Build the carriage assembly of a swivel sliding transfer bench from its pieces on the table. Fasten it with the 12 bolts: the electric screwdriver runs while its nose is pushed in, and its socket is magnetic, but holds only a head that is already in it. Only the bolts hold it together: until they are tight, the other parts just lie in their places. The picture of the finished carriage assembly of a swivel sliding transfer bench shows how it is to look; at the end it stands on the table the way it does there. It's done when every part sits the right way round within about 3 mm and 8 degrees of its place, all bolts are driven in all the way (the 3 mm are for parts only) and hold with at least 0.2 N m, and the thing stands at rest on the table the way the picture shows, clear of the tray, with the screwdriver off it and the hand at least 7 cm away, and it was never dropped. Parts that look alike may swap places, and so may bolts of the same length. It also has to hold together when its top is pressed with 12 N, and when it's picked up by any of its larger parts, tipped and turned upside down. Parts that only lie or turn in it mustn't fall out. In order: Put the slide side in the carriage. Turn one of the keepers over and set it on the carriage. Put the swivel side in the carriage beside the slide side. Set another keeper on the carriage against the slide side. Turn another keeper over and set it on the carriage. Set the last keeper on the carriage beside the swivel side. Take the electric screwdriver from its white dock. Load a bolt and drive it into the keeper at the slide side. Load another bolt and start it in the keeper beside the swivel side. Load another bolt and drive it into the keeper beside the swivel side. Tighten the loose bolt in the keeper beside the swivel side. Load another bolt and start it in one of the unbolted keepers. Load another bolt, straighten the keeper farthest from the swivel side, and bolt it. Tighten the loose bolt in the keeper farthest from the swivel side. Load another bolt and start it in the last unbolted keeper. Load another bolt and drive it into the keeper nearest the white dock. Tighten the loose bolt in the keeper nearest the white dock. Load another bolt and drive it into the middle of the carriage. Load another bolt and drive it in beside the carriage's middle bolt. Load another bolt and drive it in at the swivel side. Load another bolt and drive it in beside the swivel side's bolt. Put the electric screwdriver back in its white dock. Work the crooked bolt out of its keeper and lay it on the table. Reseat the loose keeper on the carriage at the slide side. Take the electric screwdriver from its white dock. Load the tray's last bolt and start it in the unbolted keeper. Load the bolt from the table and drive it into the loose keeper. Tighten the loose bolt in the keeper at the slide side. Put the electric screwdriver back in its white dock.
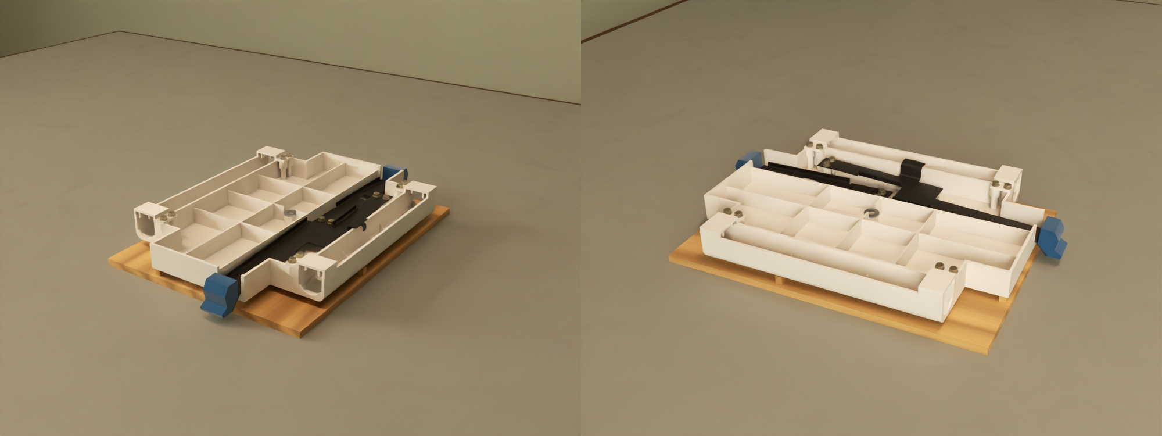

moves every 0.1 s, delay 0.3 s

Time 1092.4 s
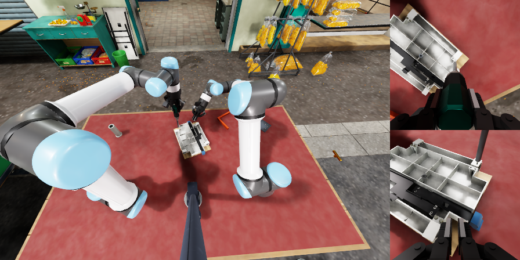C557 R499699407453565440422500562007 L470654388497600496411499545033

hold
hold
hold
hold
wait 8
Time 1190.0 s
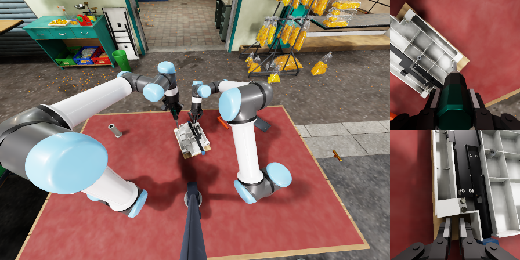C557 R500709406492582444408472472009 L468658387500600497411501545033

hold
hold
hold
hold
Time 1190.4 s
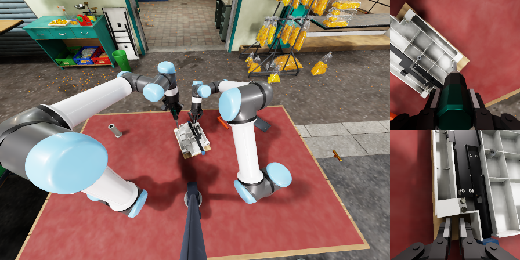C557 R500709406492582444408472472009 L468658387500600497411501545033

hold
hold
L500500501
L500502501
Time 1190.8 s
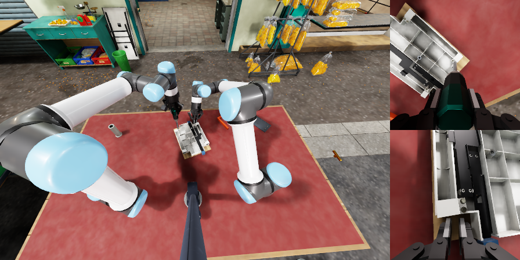C557 R500709406492582444408472472009 L468658387500600497411501545033

L500503502
L500503501
L500503500
L500503500
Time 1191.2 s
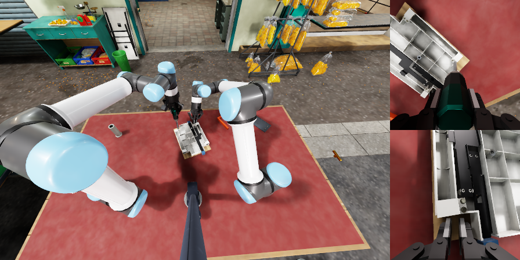C557 R500709406492582444408472472009 L468658387500600497411501545033

L500504500
L500504500
L500504500
L500504500
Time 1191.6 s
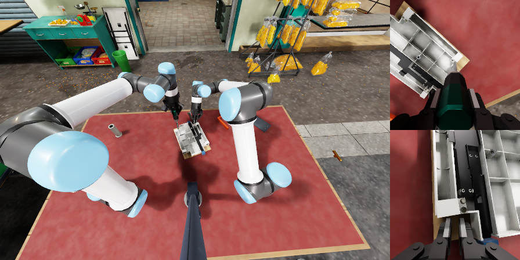C557 R500709406492582444408472472009 L468659387500600497411501545033

L500504500
L500505500
hold
hold
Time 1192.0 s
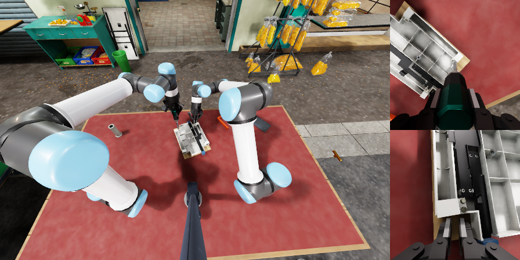C557 R500709406492582444408472472009 L468660387500600497411502545033

L500504500
hold
L500504500
L500505500
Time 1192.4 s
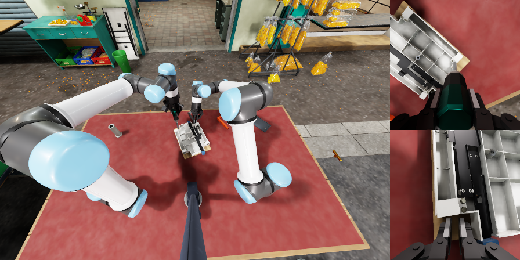C557 R500709406492582444408472472009 L468660387500600497411501545033

hold
hold
L500504500
L500505500
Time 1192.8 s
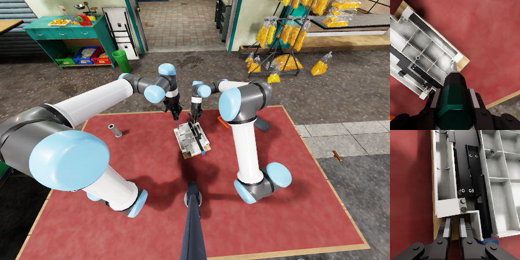C557 R500709406492582444408472472009 L468661387500600497411501545033

hold
hold
L500505500
hold
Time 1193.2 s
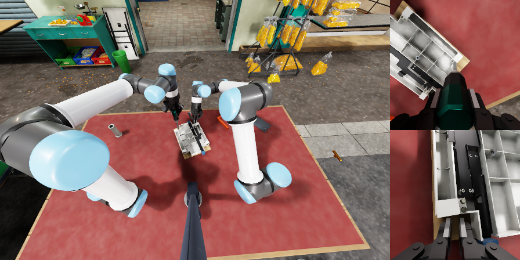C557 R500709406492582444408472472009 L468661387500600497411501545033

hold
hold
hold
hold
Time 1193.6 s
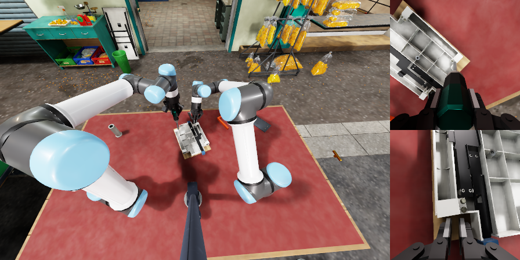C557 R500709406492582444408472472009 L468661387500600497411501545033

hold
hold
hold
hold
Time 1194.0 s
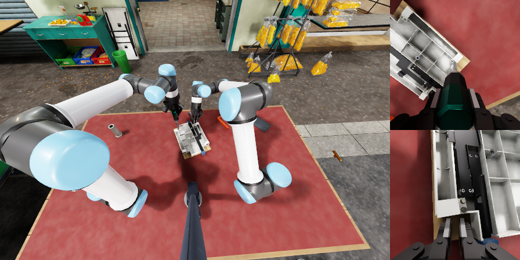C557 R500709406492582444408472472009 L468661387500600497411501545033

L500505500
hold
hold
hold
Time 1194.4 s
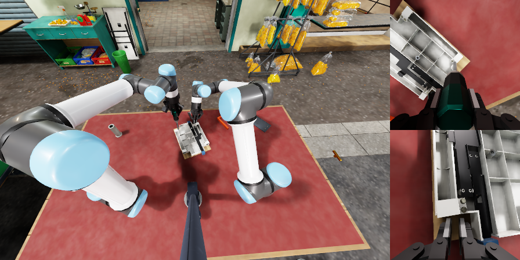C557 R500709406492582444408472472009 L468661387500600497411501545033

hold
hold
hold
L500506500
hold
L500505500
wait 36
L500501500
L500495500
L500485500
L500474501
R499505499 L500475501
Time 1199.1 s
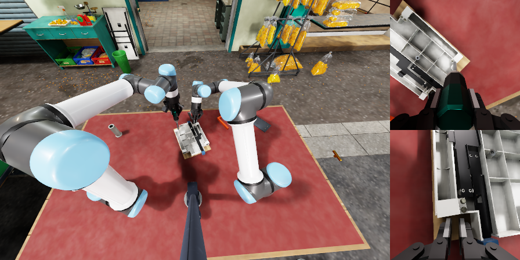C557 R500709406492582444408472472009 L468660387500600497411501545033

R499503500 L499488500
R499498500
R499492500
R500479500 L506493500
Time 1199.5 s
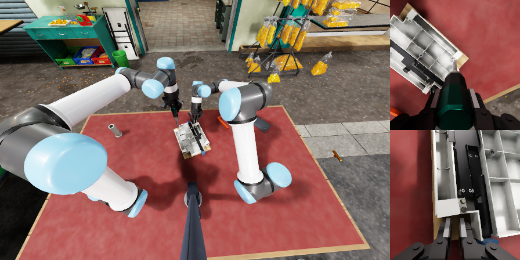C557 R500709406492582444408472472010 L468652387500600497411501545033

R500466501 L515483500
R506461501501498502500 L528481499
R516464500502494504500 L540487498
R527475499503491506500 L546493498
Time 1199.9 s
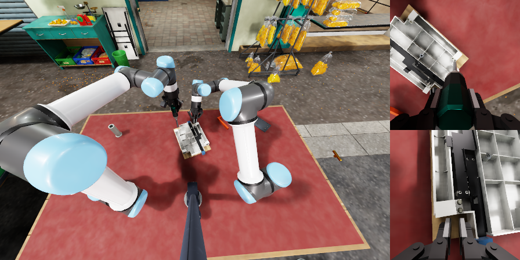C557 R500703405492582444408472472010 L470650387500600497411501545033

R535488498504488508500 L549494498
R541498498505486510500 L550494497
R540501499505486510500 L549493497
R540502499505486510500 L550493497
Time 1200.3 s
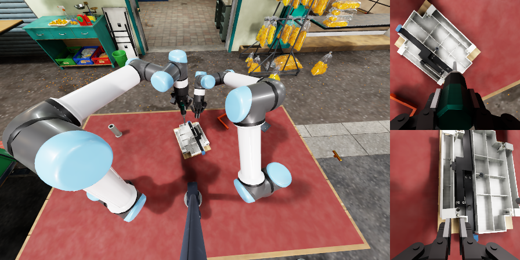C557 R509689405491584446414467462010 L488645386500600497411501545033

R541503499506486510500 L550494497
R541503500506486509500 L549494498
R540503500506486509500 L548494499
R541503500506486509500 L547494499
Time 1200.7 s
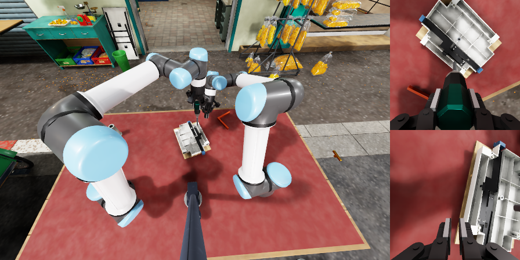C557 R527690405488586451430458442010 L510642385500600497411501545033

R540503499506486509500 L543494498
R541503499506485509500 L535495498
R541503499506485508500 L524497498
R541502499506486508500 L513498499
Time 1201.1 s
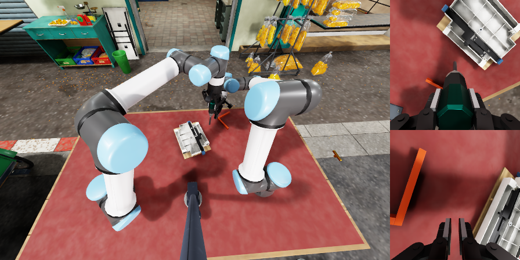C557 R544691404485589457451455425010 L530640384500600497411501545033

R540502498506486508500 L504499500
R541502499507485508500
R541503500507485507500
R540503500507485507500
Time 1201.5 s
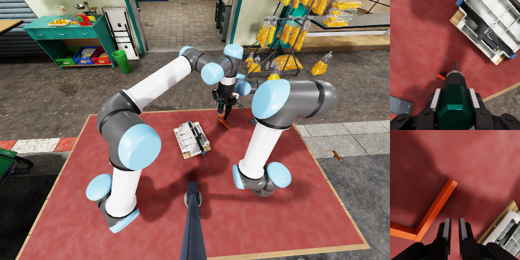C557 R563693404481590462475458413010 L540639383500600497411502545033

R541503500507485507500
R541503500507485507500
R540503500507485507500
R540504500507486506500
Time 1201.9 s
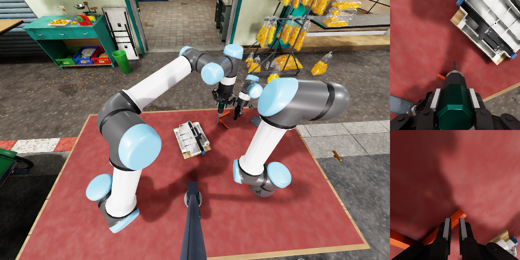C557 R581694403478592467501467406010 L539639383500600497411502545033

R539504501507486506500
R540503500508485506500
R541502498508485506500
R541503498507485506500
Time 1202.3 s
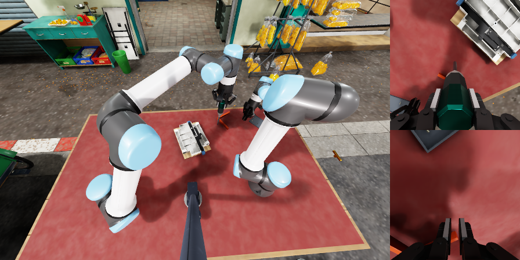C557 R599695404475593473525479405010 L539639383500600497411502545033

R540505499507485506500
R532512500506488505500
R521522501504492503500
R510525501
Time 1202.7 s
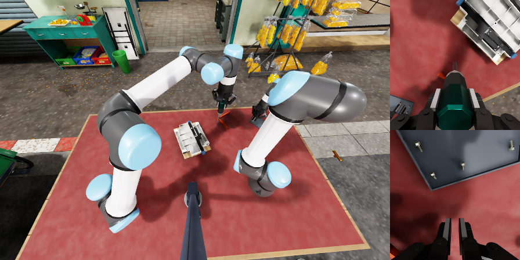C557 R617697403471593478547493412010 L539639383500600497411502545033

R503521500500499500500
R500513500
hold
hold
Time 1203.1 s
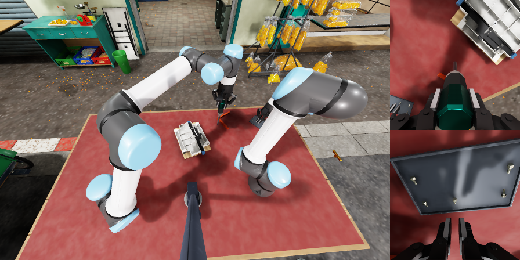C557 R625706403469593479556500417010 L539639383500600497411502545033

hold
hold
hold
hold
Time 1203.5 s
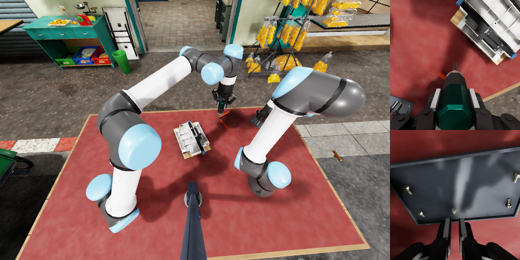C557 R625708403469593479556500417010 L539639383500600497411502545033

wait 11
R500501500
R500503501501499501500
R500504501
R500505500500499501500
R500505500
R500504500
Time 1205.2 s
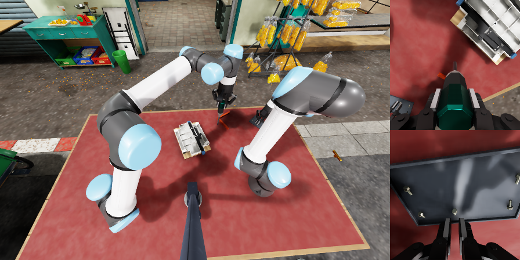C557 R625709403469593480557501418010 L539639383500600497411502545033

R500503500
hold
R500503500
hold
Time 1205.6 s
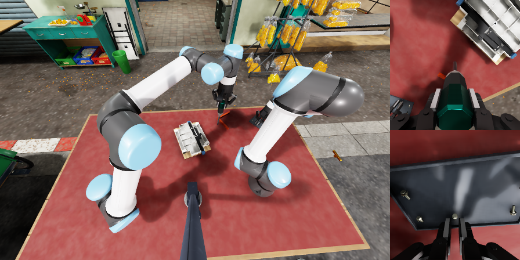C557 R625710403468593479557501418010 L539639383500600497411502545033

R500502500500500500490
hold
R499502500
hold
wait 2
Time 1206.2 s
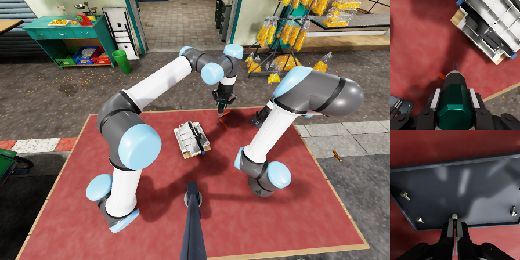C557 R625710403469593479557501418002 L539639383500600497411502545033

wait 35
R499498500
R500491500
R499479500499501499500
R497469500498503499500
R492470500496507498500
R487479498492512497500
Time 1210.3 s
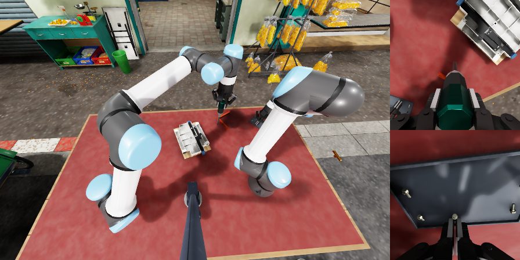C557 R625708403469593479557501418002 L539639383500600497411502545033

R483489498490514496500
R482495498490515496500
R482498498490515496500
R482499498490515496500
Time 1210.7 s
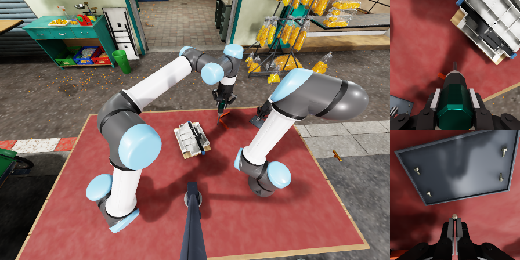C557 R619696403469592475543490410002 L539639383500600497411502545033

R482499498490515496500
R481499498490515495500
R481498497490515495500
R482498498490515495500
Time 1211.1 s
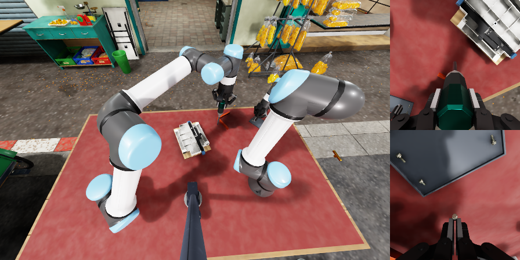C557 R612696402469590469523475406002 L539639383500600497411502545033

R482498498490515495500
R482497498491514495500
R482497498491514494500
R482498498490515494500
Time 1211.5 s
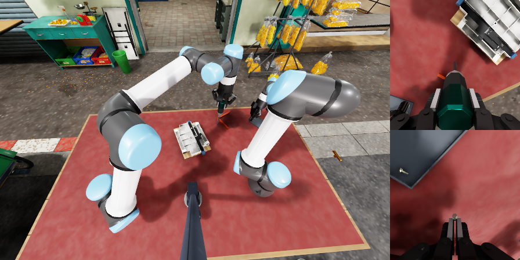C557 R604695401468587462498460408002 L539639383500600497411502545033

R482498498490515494500
R482498498490514494500
R482499498490513493500
R482499498490513493500
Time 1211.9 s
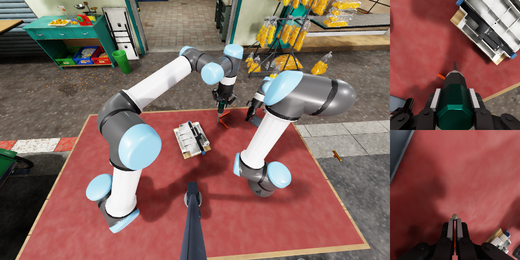C557 R596694400467584457474448418002 L539639383500600497411502545033

R482498498490514493500
R482498498489514492500
R482498498490513492500
R482498498490513492500
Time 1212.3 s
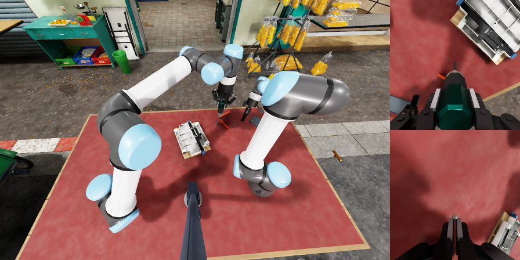C557 R588693399466580451453441435002 L539639383500600497411502545033

R482498498490513492500
R482499498489513492500
R482499498490512492500
R482498498490512491500
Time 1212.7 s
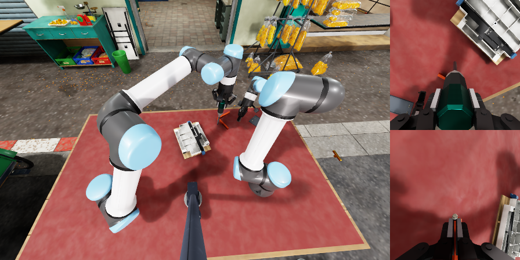C557 R580692399466577446434439456002 L539639383500600497411502545033

R482497498490512491500
R482498498489512490500
R482499498489512490500
R481498498490512490500
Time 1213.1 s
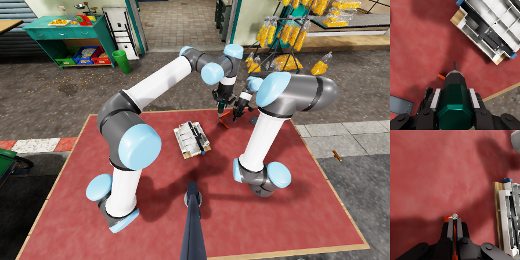C557 R572691398465572440420444479002 L539639383500600497411502545033

R482498498490512490500
R483498498490511490500
R483499498489511490500
R481499498489510490500
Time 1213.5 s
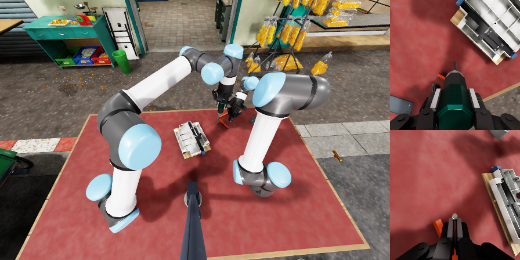C557 R564690397465568435410456503002 L539639383500600497411502545033

R482498498489510489500
R482497498490511489500
R481498496490511489500
R480499494490511490500
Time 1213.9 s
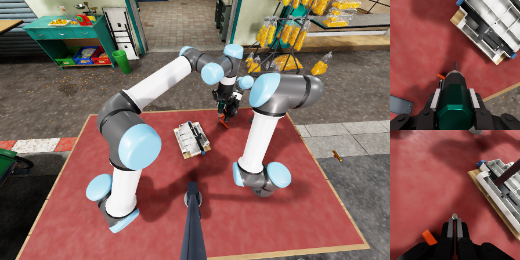C557 R555690396465562429406476526002 L539639383500600497411502545033

R480499487491509492500
R480499480494506494500
R483499478497503497500
R489500482499502499500
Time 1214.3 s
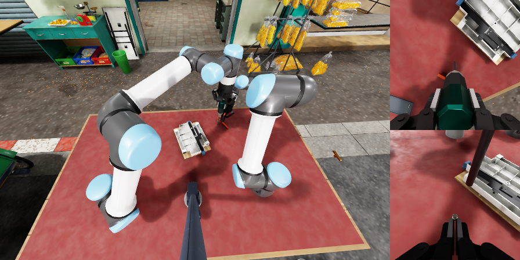C557 R547689394463557427409494541002 L539639383500600497411502545033

R495500489
R498499495500500500500
hold
R500500500
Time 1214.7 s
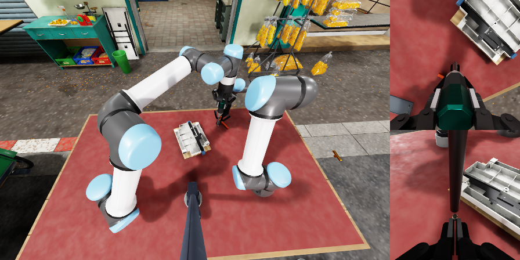C557 R541689385462555426411499546002 L539639383500600497411502545033

hold
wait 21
L499501498
L499502497
L499501498
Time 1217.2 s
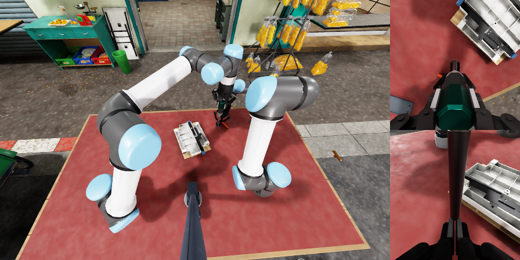C557 R541689385462555426411499545002 L539639383500600497411502545033

hold
L500500500
L500500500
L500501500
